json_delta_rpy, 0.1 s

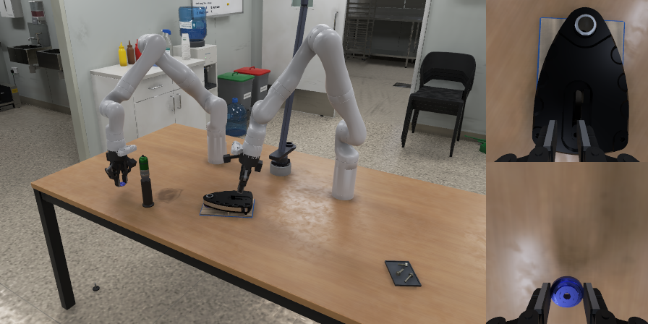R 546 -480 60, 0 -1 -100, 100 1 0, 32. L 396 33 110, 12 -21 -97, -87 -50 0, 20. Camera 1561 783 844, -77 -49 -42, -54 84 0

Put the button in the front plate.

{"right": {"position": {"x": -17.7, "y": 14.7, "z": 4.3}, "rotation": {"roll": -0.2, "pitch": 0.1, "yaw": 0.5}, "grip": 0.34}, "left": {"position": {"x": 2.7, "y": 22.9, "z": -0.5}, "rotation": {"roll": 1.3, "pitch": 0.8, "yaw": 1.5}}}
